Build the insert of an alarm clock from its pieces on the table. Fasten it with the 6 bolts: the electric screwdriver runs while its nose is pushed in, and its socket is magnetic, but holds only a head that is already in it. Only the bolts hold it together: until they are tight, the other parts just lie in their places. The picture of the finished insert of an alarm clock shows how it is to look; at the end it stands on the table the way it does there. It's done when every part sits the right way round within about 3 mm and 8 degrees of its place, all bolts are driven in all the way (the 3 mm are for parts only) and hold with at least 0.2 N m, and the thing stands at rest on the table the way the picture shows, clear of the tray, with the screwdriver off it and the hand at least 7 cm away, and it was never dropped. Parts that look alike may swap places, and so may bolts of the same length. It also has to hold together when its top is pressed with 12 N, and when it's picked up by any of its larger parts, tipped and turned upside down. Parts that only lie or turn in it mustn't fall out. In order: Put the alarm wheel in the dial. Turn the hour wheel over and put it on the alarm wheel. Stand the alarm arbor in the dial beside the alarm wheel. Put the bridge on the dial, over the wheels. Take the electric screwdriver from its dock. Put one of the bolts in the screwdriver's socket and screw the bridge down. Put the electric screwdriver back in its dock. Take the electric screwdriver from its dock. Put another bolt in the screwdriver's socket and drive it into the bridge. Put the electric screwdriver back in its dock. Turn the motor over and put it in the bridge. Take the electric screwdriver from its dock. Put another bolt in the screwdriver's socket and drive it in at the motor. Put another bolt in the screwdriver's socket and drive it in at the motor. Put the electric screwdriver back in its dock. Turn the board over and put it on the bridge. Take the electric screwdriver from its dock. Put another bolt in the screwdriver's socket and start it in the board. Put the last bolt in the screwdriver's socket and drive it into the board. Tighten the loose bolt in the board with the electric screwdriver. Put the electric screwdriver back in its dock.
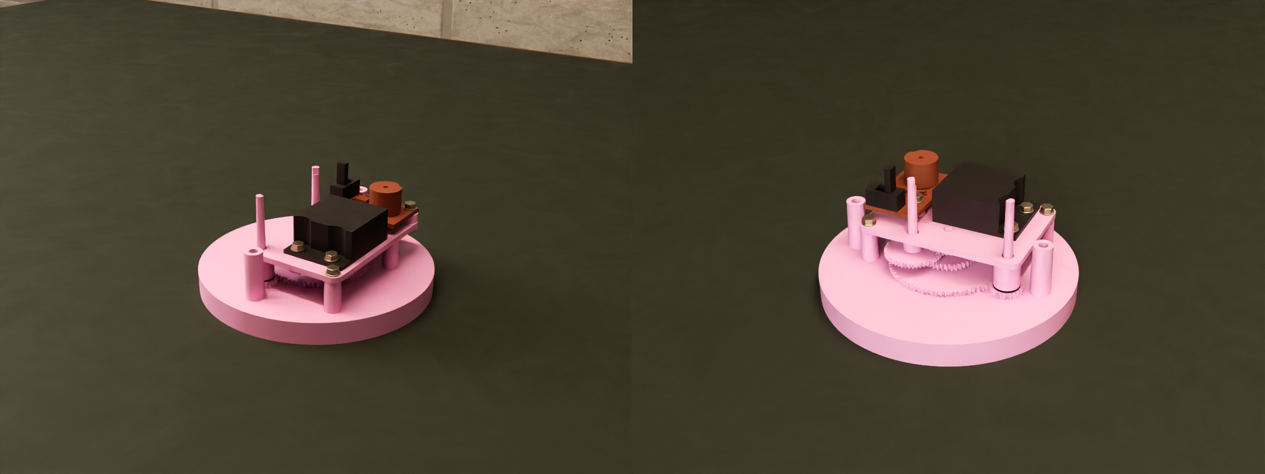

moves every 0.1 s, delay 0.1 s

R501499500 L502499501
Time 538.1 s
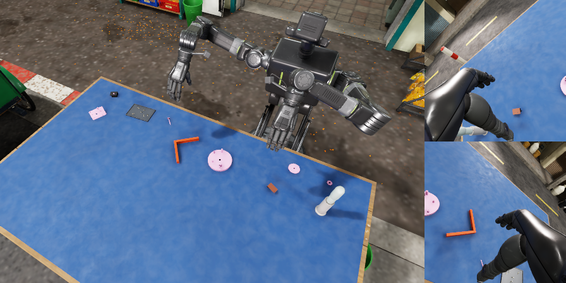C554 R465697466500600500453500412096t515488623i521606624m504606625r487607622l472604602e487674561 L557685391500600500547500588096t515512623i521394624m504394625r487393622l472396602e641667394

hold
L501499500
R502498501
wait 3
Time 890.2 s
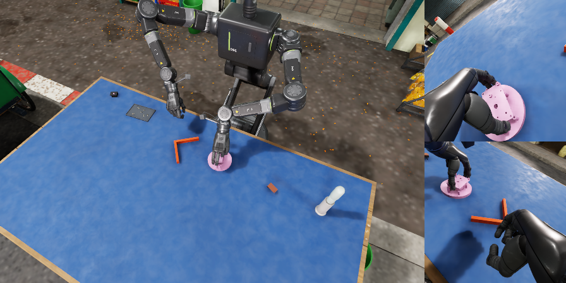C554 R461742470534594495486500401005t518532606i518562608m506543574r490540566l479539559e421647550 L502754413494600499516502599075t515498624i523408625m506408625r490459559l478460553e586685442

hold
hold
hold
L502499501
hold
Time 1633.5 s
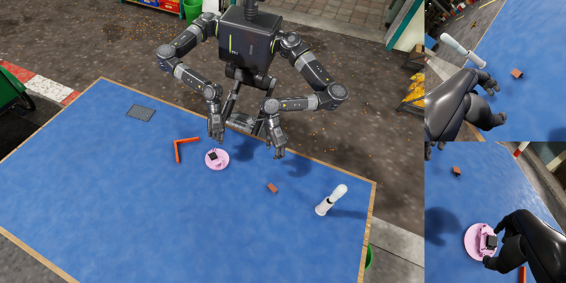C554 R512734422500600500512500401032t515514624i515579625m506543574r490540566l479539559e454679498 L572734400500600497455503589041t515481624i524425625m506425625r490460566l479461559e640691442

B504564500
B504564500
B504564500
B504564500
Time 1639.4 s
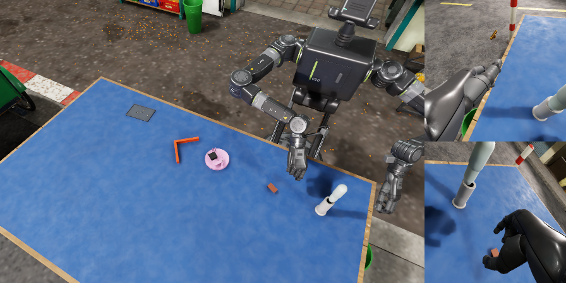C554 R585733379500600500496500400032t515514624i515579625m506543574r490540566l479539559e527678458 L649728343446584501482487598000t565405580i523420605m505416611r487422606l468432591e742688404

R481497514500507500500 L491493496499508519500
R480497513500507500500 L490493495499507519500
R480496513500507500500 L490493495498507518500
R480496514500507500500 L490493495498508518500
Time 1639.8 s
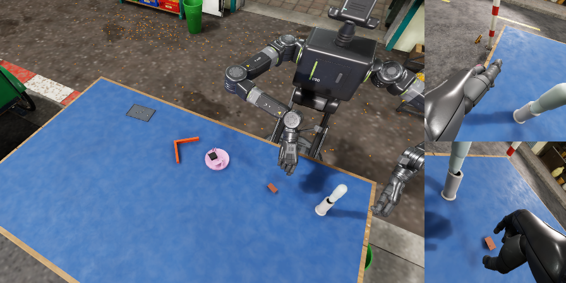C554 R578732384500600500486500401032t515514624i515579625m506543574r490540566l479539559e522678464 L644724341426567508497485599000t565405580i523420605m505416611r487422606l468432591e745689407

R481496513500506500500 L490493495499508518500
R481497512500506500500 L490493495499508519500
R481497513500507500500e491495513 L489493494499507519500
R481497514500507500500 L489492493499507518500
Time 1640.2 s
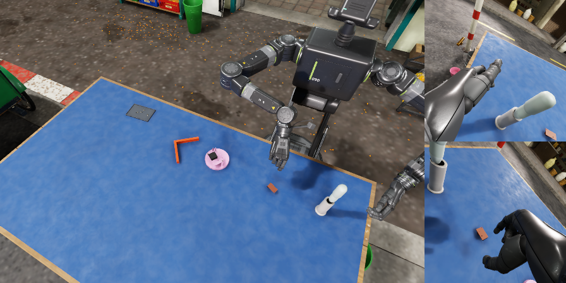C554 R570731389500600500476500403032t515514624i515579625m506543574r490540566l479539559e517677470 L639721339412545517513488598000t565405580i523420605m505416611r487422606l468432591e744692406

R481498515500507500500 L488493494499508518500e483541501
R480498515500507500500 L488493495498508519500
R480498514500507500500 L488494496499508519500
R481497513500506500500 L489494496499508519500
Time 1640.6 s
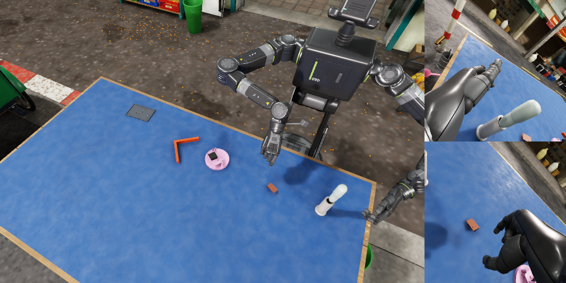C554 R561731395500600499466499406032t515514624i515579625m506543574r490540566l479539559e514676477 L634718336406521527526494596000t565405580i523420605m505416611r487422606l468432591e735710407

R482498513501506500500 L489495496498508519500
R484499512501506500500 L489495495498507518500
R487500510500505500500 L488493495499507518500
R489500509500504501500 L488493495499507517500
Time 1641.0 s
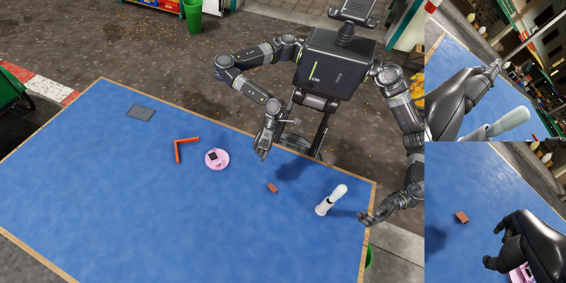C554 R555730400500600500458500409032t515514624i515579625m506543574r490540566l479539559e511676483 L630715334407497537537504593000t565405580i523420605m505416611r487422606l468432591e719724407

R490499508500503500500 L488495495499507516500e455517494
R492498506500503500500 L490495496499506513500
R494498505 L492497499500505510500e469507496
R497498504500501500500 L496496500500503506500
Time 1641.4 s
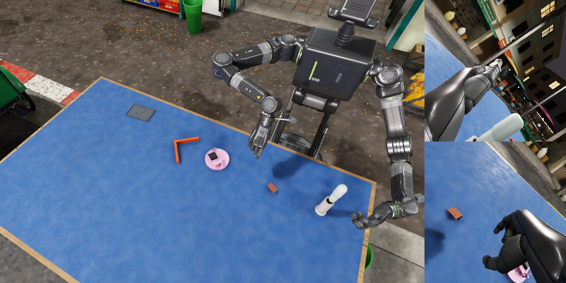C554 R551730402500600500454500411032t515514624i515579625m506543574r490540566l479539559e510676486 L626713333414478546544514589000t565405580i523420605m505416611r487422606l468432591e704729405

L498499501
hold
hold
hold
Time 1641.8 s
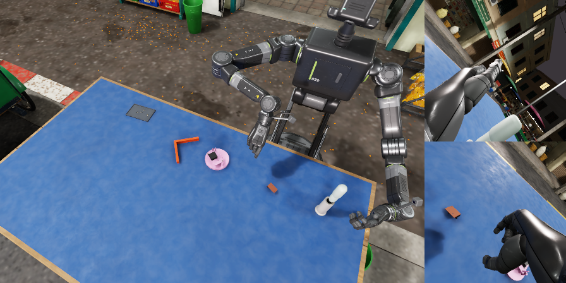C554 R550730403500600500454500411032t515514624i515579625m506543574r490540566l479539559e510676486 L625712332416475547545515588000t565405580i523420605m505416611r487422606l468432591e702729404

hold
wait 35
L500499503499500501500
L498499508
L496500515499500501500
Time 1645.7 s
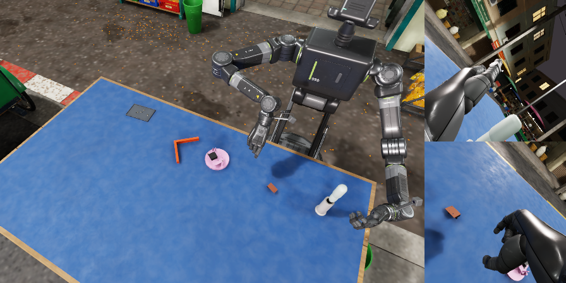C554 R550730403500600500454500411032t515514624i515579625m506543574r490540566l479539559e510676486 L625712334416474547544516588000t565405580i523420605m505416611r487422606l468432591e702730405

L493500523498500501500
L490500526497500501500
L488500525498500501500
L486500522
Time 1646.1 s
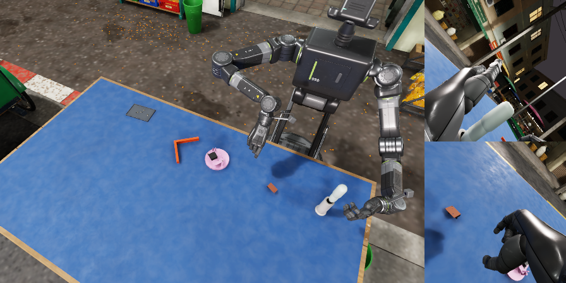C554 R550730403500600500454500411032t515514624i515579625m506543574r490540566l479539559e510676486 L621713343416475548544519588000t565405580i523420605m505416611r487422606l468432591e704735411

L484500520
L484500518
L487499517
L491499515
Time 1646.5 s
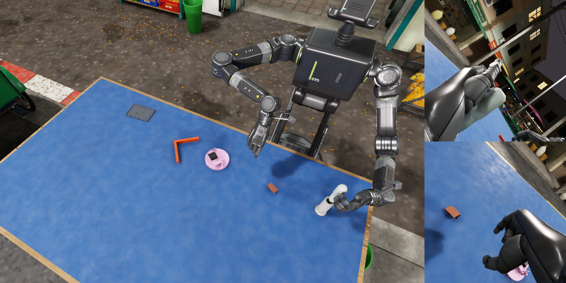C554 R550730403500600500454500411032t515514624i515579625m506543574r490540566l479539559e510676486 L615713351416475548544519588000t565405580i523420605m505416611r487422606l468432591e704739416

L495498512
L497499511
L498498511
L498499511
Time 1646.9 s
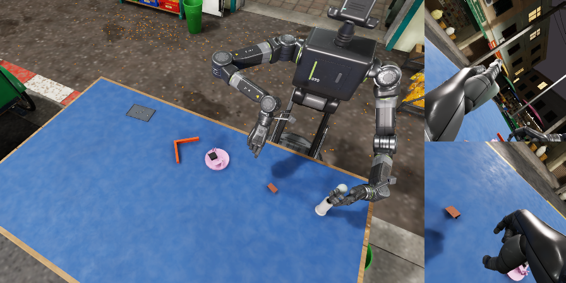C554 R550730403500600500454500411032t515514624i515579625m506543574r490540566l479539559e510676486 L613713355416475548544519588000t565405580i523420605m505416611r487422606l468432591e704741419

L499499510
L499499509
hold
hold
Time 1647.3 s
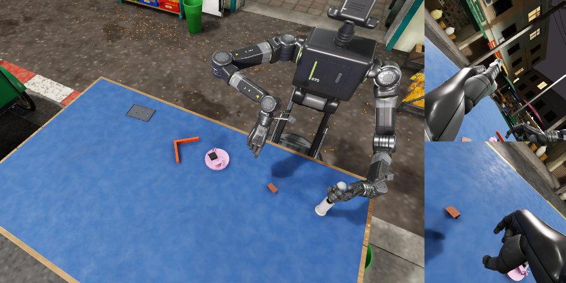C554 R550730403500600500454500411032t515514624i515579625m506543574r490540566l479539559e510676486 L613713359416475548544520588000t565405580i523420605m505416611r487422606l468432591e705742421

Li500505498m500505498r500505498
Li499513493m500514492r500513492
Li499512493m500514492r500513492
Li500511492m500513491r501512491
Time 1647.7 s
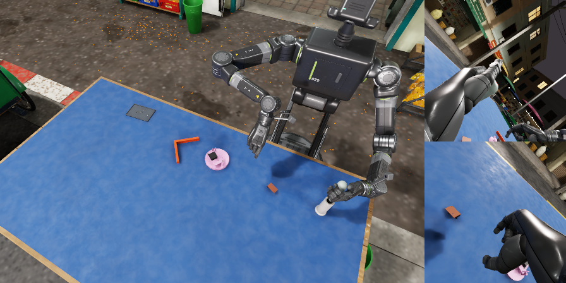C554 R550730403500600500454500411032t515514624i515579625m506543574r490540566l479539559e510676486 L613713359416475548544520588000t565405580i522430599m505428604r487433599l468432591e705742421

Li500510491m500511490r501510490
Li500507494m500510490r501509490
Li500498502m500508489r500508489
L501499501m500507489r500506489
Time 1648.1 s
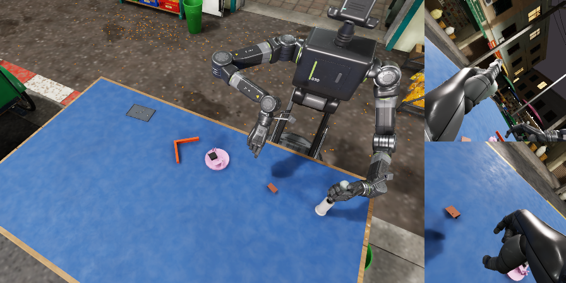C554 R550730403500600500454500411032t515514624i515579625m506543574r490540566l479539559e510676486 L612713359416475548544520587000t565405580i522437594m505441592r488444588l468432591e705742421

Li500501499m500502497r500501499l501505496
Li500502498m500501499r500501499l501505495
Li500503497m500501498r500501498l501505496
L500500501i500503497r500502497l501504498
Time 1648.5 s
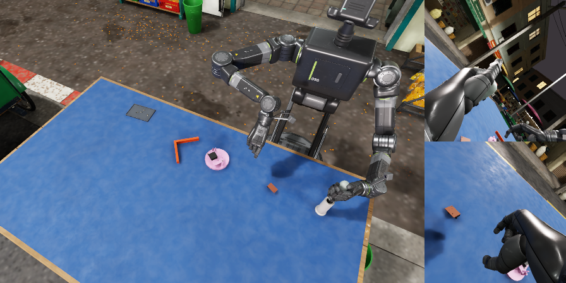C554 R550730403500600500454500411032t515514624i515579625m506543574r490540566l479539559e510676486 L612713359416474548545520587000t565405580i523437594m505442590r488446586l469437587e705742421

L496500501i500504496m500502496l501504498
L495500501i500504496m500502496r500502497l500504498
L496500501i500503496m500502496l500503498
R500499500 Lr500501497
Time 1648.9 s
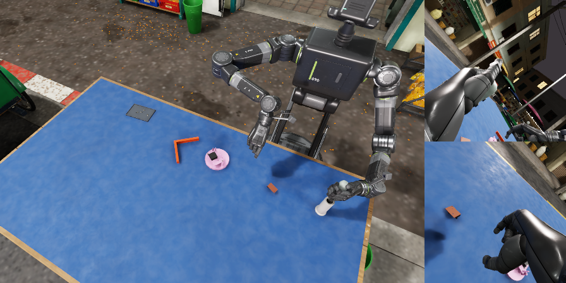C554 R550730403500600500454500411032t515514624i515579625m506543574r490540566l479539559e510676486 L611713359416475548544520588000t565405579i523441592m505445589r488449585l469441585e704742420

Li500503497m500502496r500501497
L499497501500500501500r500501497l500501499
L499493501r500501497
L499488501i499502497m500502496r500501497l500501499
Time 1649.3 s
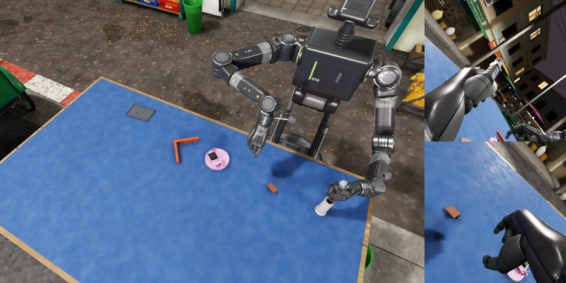C554 R550730403500600500454500411032t515514624i515579625m506543574r490540566l479539559e510676486 L610712359416475548544519588000t566405579i523442591m505446588r488450584l470443583e704742420

L500483500500500500500i499502497r500501497
L499477499500500499500r500501497l501501499
L498469498501500499500i500502497m500502496r500501497e510486484
L496463496501500498500r500501497l500501499
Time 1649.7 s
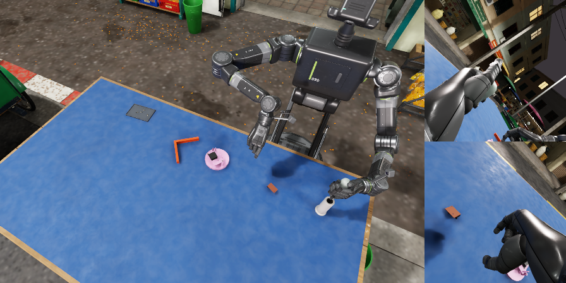C554 R550730403500600500454500411032t515514624i515579625m506543574r490540566l479539559e510676486 L610704358416475547544518588000t565405579i521443591m505447587r488452583l470444582e707738416

L495460495501500497500i501502497r500501497l500501499
L495460495502499497500i501502496l500501499
L496461495502499497500m500502496r500501497l500501499
L497467496i500502496r500501496l500501499
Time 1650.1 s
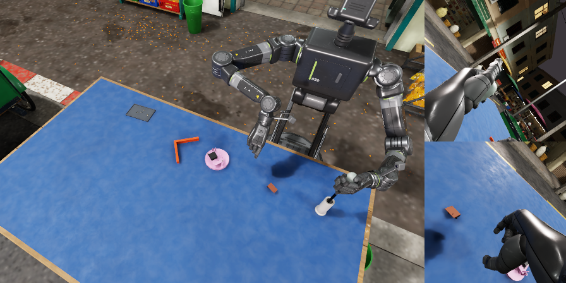C554 R550730403500600500454500411032t515514624i515579625m506543574r490540566l479539559e510676486 L607688355414477546544513589000t566405579i523444590m505448587r488453583l470445581e711728407

L498476498500499498500l500501499
L499485499i499502496m500501495r500501496l500501499
L500492500500500499500l500501499
Li500502496m500501495r500501496l500501499
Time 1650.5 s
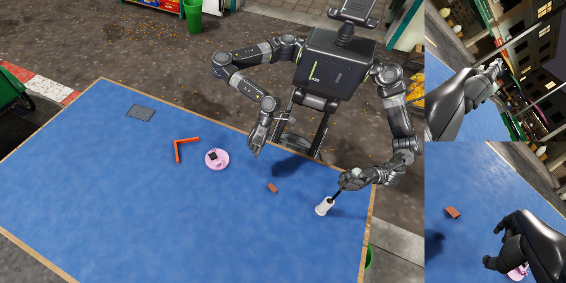C554 R550730403500600500454500411032t515514624i515579625m506543574r490540566l479539559e510676486 L607681354414478546544512589000t566405579i521445590m505449587r488454582l470446580e713723403

hold
Li500502496m500501495l500501499
Lr500501496
Lm500501495l500501499
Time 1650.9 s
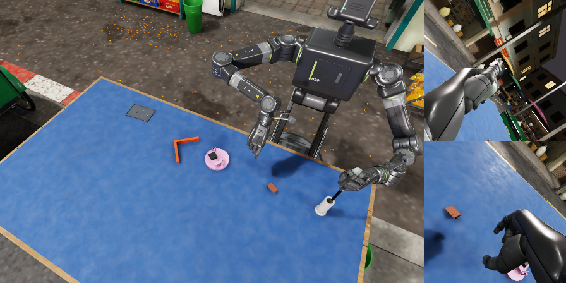C554 R550730403500600500454500411032t515514624i515579625m506543574r490540566l479539559e510676486 L607681354414478546544512589000t566405579i523446590m505450586r488455581l470447579e713723403

Li499502496
Lr500501496l500501499
Lm500501495
Ll501501499
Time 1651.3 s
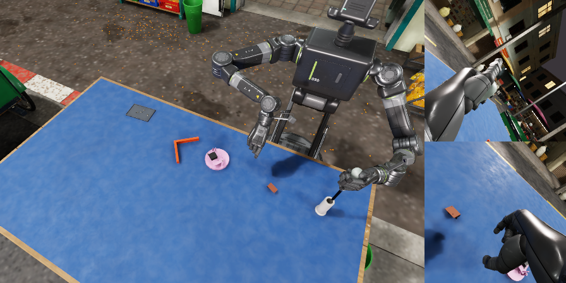C554 R550730403500600500454500411032t515514624i515579625m506543574r490540566l479539559e510676486 L607681354414478546544512589000t566405579i521446590m505451586r489456581l470448578e713723403

Lm500501495
Li501502496r500501496l500501499
Lm500501495l500501499
L500498502
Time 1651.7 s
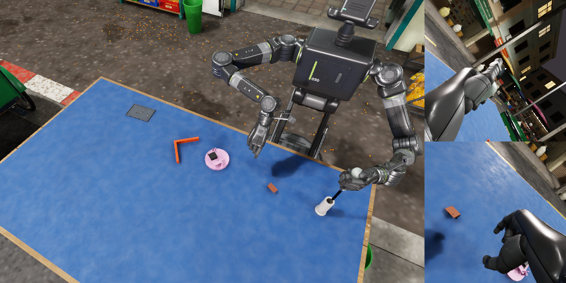C554 R550730403500600500454500411032t515514624i515579625m506543574r490540566l479539559e510676486 L607681354414478546544512589000t566405579i522447590m505451586r489456581l470449577e713723403

Lm500501495r500501496l500501499
Li500502496
Ll500501499
Lm500501495r500501495
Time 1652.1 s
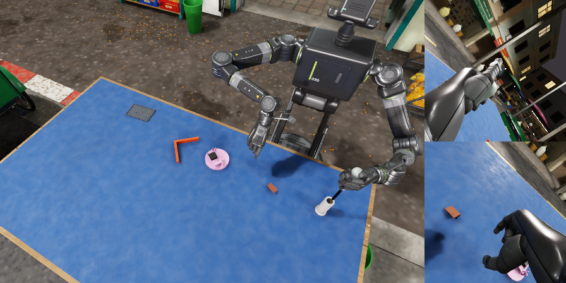C554 R550730403500600500454500411032t515514624i515579625m506543574r490540566l479539559e510676486 L607681354414478546544512589000t566405579i522448590m505452586r489457580l470450577e713723403

Li500502495
Ll500501499
hold
Li500502495m500501495
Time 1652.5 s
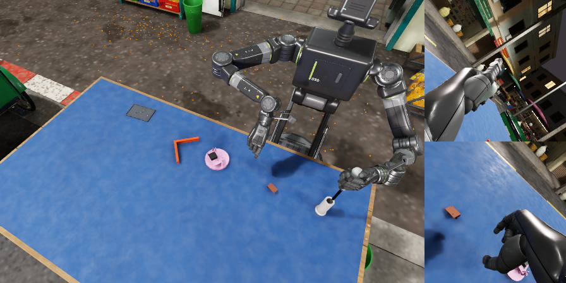C554 R550730403500600500454500411032t515514624i515579625m506543574r490540566l479539559e510676486 L607681354414478546544512589000t566405579i522448589m505452585r489457580l470450576e713723403

hold
Ll501501499
Lm500501494
hold
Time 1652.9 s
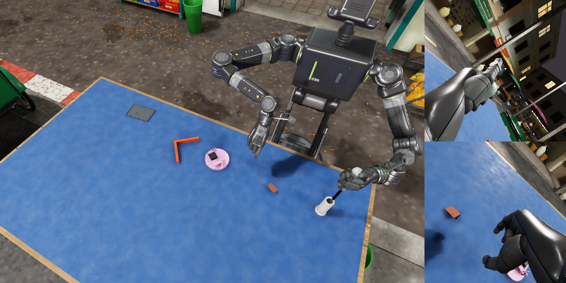C554 R550730403500600500454500411032t515514624i515579625m506543574r490540566l479539559e510676486 L607681354414478546544512589000t566405579i522449589m505453585r489458580l471451576e713723403

Li500502495
Ll500501499
hold
Lr500500495
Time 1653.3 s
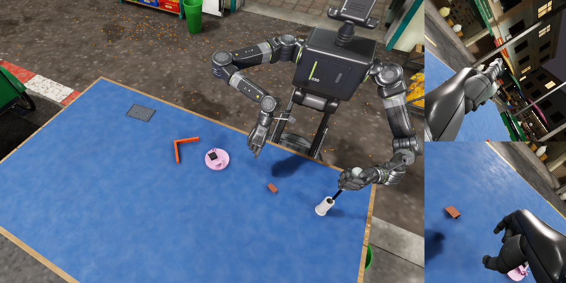C554 R550730403500600500454500411032t515514624i515579625m506543574r490540566l479539559e510676486 L607681354414478546544512589000t566405579i522449589m505453585r489458580l471452576e713723403

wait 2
Lr500500495
Li500502495
hold
Ll500501499
Lr500500495
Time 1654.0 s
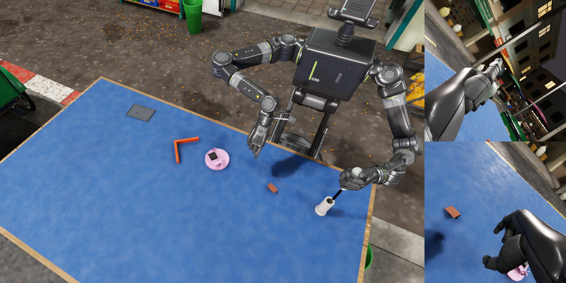C554 R550730403500600500454500411032t515514624i515579625m506543574r490540566l479539559e510676486 L607681354414478546544512589000t566405579i522449589m505454585r489459579l471452575e713723403

hold
hold
Ll500501498
hold
hold
Lr500500495
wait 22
B500498500
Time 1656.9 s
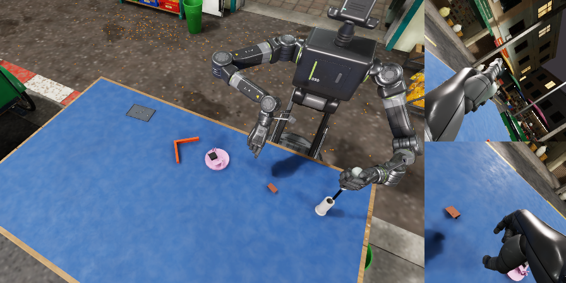C554 R550730403500600500454500411032t515514624i515579625m506543574r490540566l479539559e510676486 L607681354414478546544512589000t566405579i522450589m505454585r489459579l471453575e713723403

B500493500
B500486500
B500479500
B500472500
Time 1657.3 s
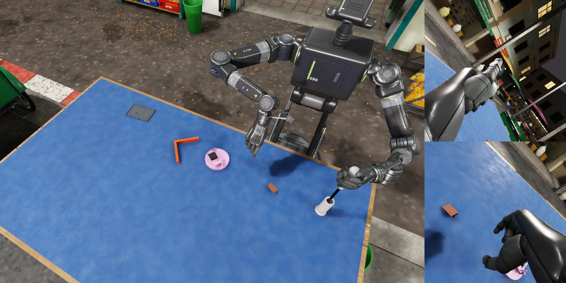C554 R545730405500600500454500411032t515514624i515579625m506543574r490540566l479539559e505676489 L602681356414478546544512589000t566405579i522450589m505454585r489459579l471453575e708723405

B499466500
B499460500
B500455500
B500450500
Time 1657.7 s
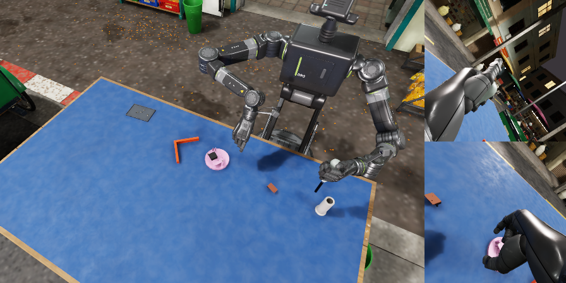C554 R530730413500600500454500411032t515514624i515579625m506543574r490540566l479539559e490676497 L587681365414478546544512589000t566405579i522450589m505454585r489459579l471453575e693723413

B499445500
B499441500
B500438500
B500435500
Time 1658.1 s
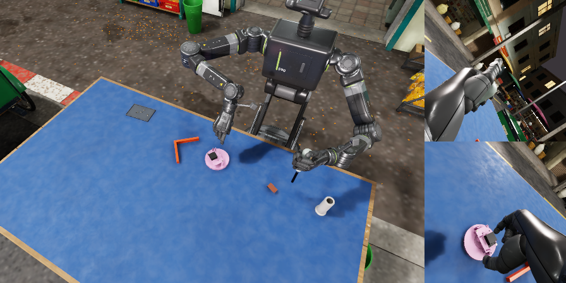C554 R507730425500600500454500411032t515514624i515579625m506543574r490540566l479539559e467676509 L564681377414478546544512589000t566405579i522450589m505454585r489459579l471453575e670723425

B499433500
B499432500
B499431500
B500432500
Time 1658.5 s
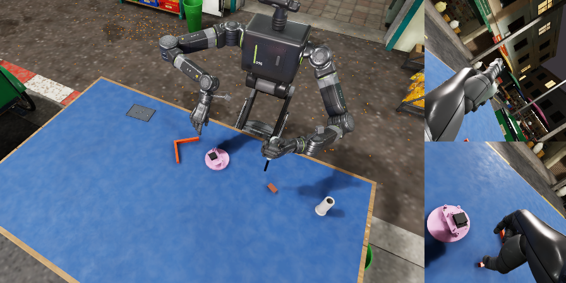C554 R480730439500600500454500411032t515514624i515579625m506543574r490540566l479539559e440676523 L537681391414478546544512589000t566405579i522450589m505454585r489459579l471453575e643723439

B500431500
B499433500
B499435500
B500439500
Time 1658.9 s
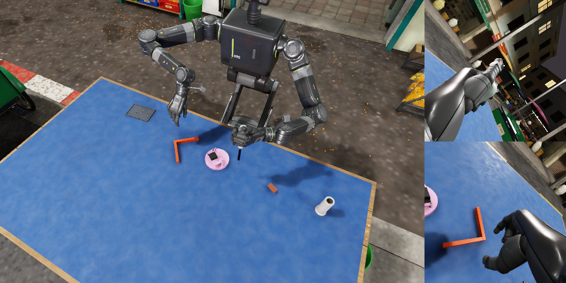C554 R453730453500600500454500411032t515514624i515579625m506543574r490540566l479539559e414676537 L510681405414478546544512589000t566405579i522450589m505454585r489459579l471453575e617723453

B500442500
B499445500
B499451501
B500456500
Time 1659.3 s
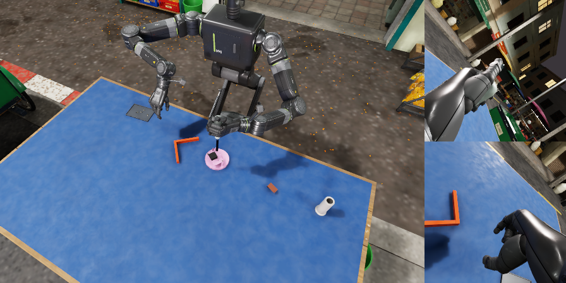C554 R432730465500600500454500411032t515514624i515579625m506543574r490540566l479539559e392676548 L488681416414479546544512589000t566405579i522450589m505454585r489459579l471453575e595723465

B500461500
B500467500
B500474500
B500480500
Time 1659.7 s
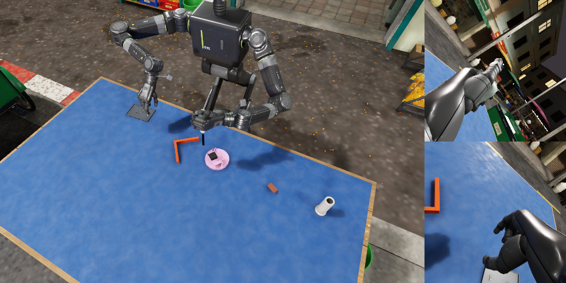C554 R418730471500600500454500411032t515514624i515579625m506543574r490540566l479539559e379676555 L475681423414479546544512589000t566405579i522450589m505454585r489459579l471453575e582723471

B499487500
B499494500
hold
hold
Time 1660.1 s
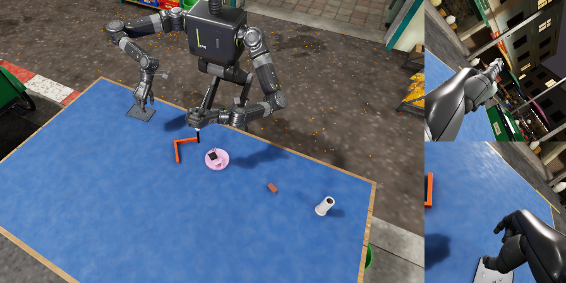C554 R416730473500600500454500411032t515514624i515579625m506543574r490540566l479539559e376676556 L472681425414478546544512589000t566405579i522450589m505454585r489459579l471453575e579723473

hold
hold
hold
hold
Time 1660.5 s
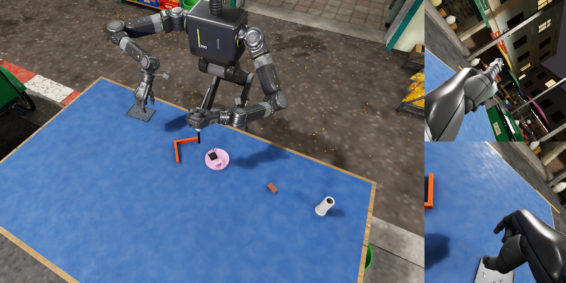C554 R416730473500600500454500411032t515514624i515579625m506543574r490540566l479539559e376676556 L473681424414478546544512589000t566405579i522450589m505454585r489459579l471453575e579723473

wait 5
Ri500501500
Rt500496501i500505501
Rt499488501i499514501
Rt500480500i500521499
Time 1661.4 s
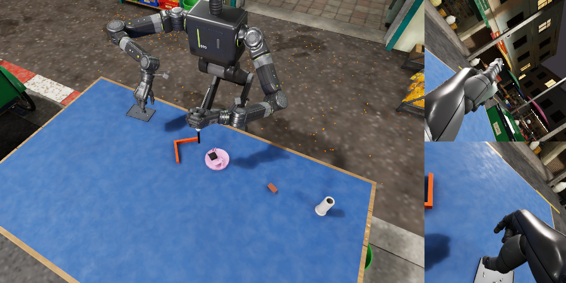C554 R416730473500600500454500411039t515510625i515585627m506543574r490540566l479539559e376676556 L473681424414478546544512589000t566405579i522450589m505454585r489459579l471453575e579723473

Rt500479498i500520497
Rt500485497
Rt500492498
Ri500502500
